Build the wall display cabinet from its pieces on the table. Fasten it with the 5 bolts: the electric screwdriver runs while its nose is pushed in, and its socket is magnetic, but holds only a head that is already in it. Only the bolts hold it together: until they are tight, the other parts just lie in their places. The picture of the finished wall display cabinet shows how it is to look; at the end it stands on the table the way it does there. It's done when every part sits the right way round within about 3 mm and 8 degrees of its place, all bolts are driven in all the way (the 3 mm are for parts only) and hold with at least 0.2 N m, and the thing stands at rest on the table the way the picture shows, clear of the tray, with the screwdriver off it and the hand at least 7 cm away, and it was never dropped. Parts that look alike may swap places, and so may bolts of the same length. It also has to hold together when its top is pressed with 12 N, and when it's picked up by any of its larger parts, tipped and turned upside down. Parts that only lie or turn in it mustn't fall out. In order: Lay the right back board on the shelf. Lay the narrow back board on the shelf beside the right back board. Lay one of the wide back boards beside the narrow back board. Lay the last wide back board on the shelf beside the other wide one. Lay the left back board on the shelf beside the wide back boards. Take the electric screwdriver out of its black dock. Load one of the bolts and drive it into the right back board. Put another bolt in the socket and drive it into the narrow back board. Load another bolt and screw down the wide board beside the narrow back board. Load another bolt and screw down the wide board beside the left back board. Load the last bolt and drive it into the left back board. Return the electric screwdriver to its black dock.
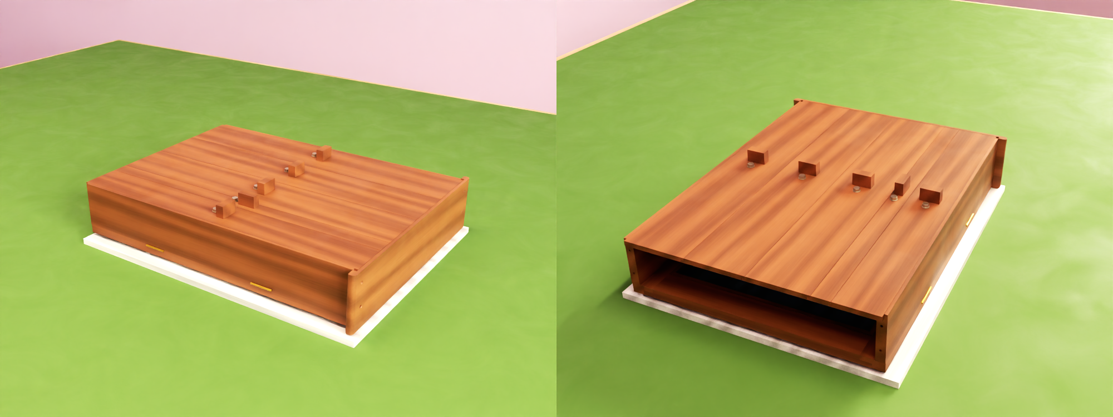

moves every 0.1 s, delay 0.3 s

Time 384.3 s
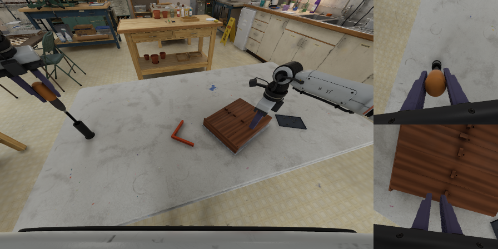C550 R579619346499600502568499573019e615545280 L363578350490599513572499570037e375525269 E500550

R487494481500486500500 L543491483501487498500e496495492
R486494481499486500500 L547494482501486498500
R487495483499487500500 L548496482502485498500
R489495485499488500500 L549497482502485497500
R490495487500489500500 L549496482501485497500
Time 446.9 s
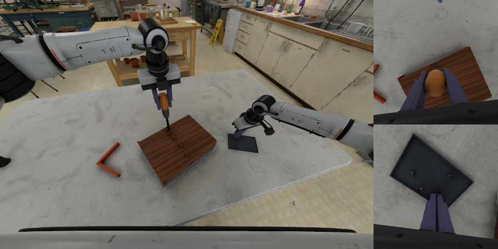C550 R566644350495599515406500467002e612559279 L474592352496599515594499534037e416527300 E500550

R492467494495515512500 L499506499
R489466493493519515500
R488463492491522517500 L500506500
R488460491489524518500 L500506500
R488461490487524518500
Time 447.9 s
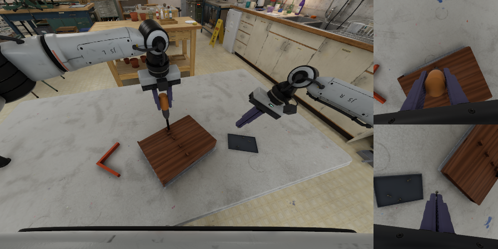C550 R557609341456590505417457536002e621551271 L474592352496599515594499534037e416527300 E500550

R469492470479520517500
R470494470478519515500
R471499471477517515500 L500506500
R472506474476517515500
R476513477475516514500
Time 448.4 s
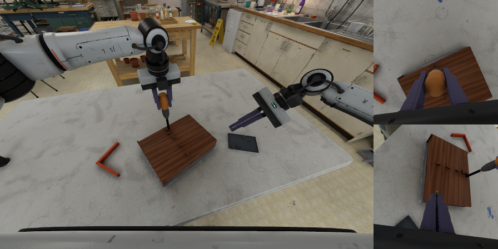C550 R543600326431572498455460579002e626550264 L474592352496599515594499534037e416527300 E500550

R480519481475514514500 L500507500
R483524484475512513500
R485529486474511513500
R488528488476509511500
R490523490480506509500
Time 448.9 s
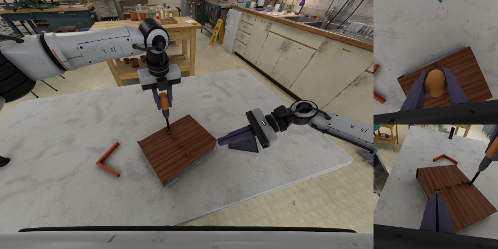C550 R529606313413549492488495599002e628555258 L474592352495599515594499534037e416527300 E500550

R492516493486504506500
R494511495491503503500
R497507498495502501500
R499503499498500501500
hold
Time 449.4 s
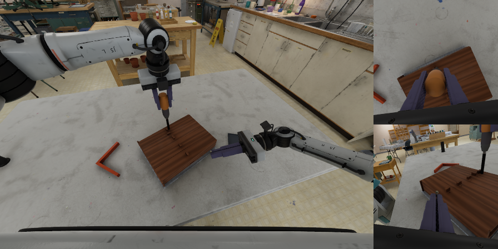C550 R523618307405530489499531595002e625566257 L474592352495599515594499534037e416527300 E500550

R500500501500500500500
hold
hold
hold
hold
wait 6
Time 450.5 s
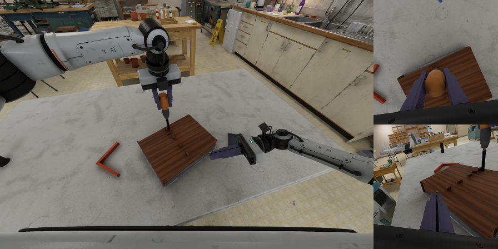C550 R523619307405529489500533594002e624568257 L474592352495599515594499534037e416527300 E500550

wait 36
L499506500
L499504500
L499501500
L500498499
L501493499
L505489495
L511482489
R500500499 L517481482
L523483476
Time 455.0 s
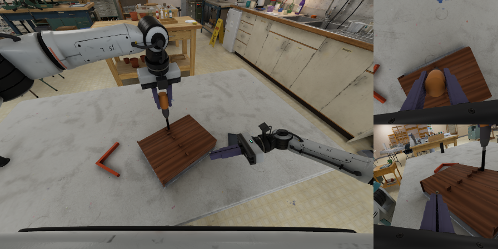C550 R523619306405529489500534594002e624568257 L474590351496599515594499534037e416526299 E500550

L530486470
L537487465
L539487462
L537487461
L536488463e527487500
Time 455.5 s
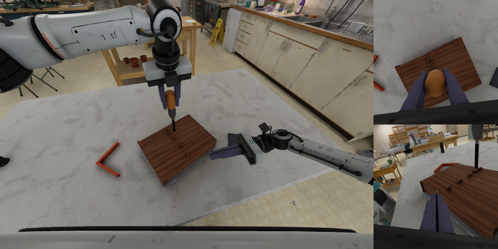C550 R523619306405529489500533594002e624568257 L485582340496599515594499534037e421521300 E500550

L536489465
L534490468
L528491473
L520492479
L513494486
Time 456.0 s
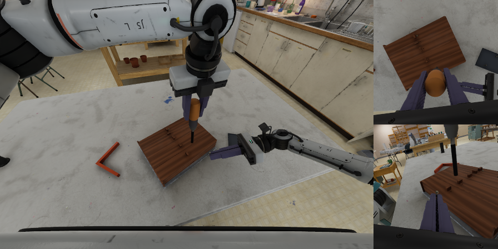C550 R523619306405529489499533594002e624568257 L505576320495599515594500534037e436515300 E500550

L507496491
hold
hold
hold
L500499500
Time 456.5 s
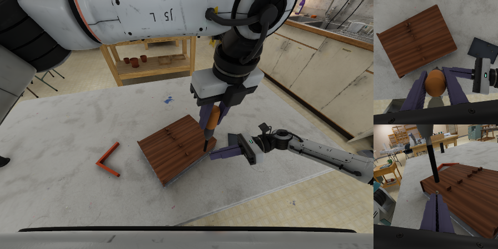C550 R523619306405529489500533594002e624568257 L516572310495599514594499534037e445512299 E500550

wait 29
L504498499
L508498498
R501500500 L510500498
L510502499
L508504500
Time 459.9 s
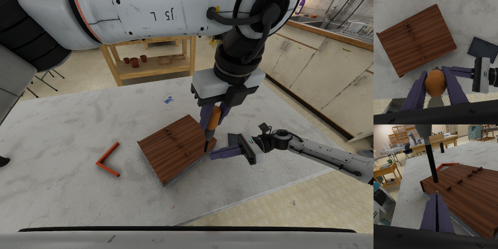C550 R523619306405529489500533594002e624568257 L516572310496599514594499534037e446512299 E500550

L505505500
L502504500
L500502500
L500502500
hold
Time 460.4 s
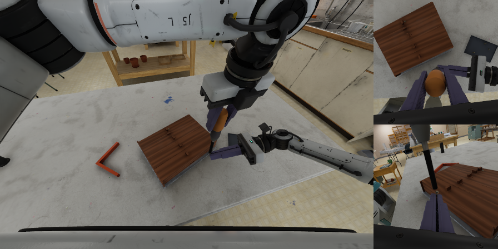C550 R523619306405529489500533594002e624568257 L521574310495599514594500534037e450513299 E500550

L500501500
hold
L499500501
hold
L499499502
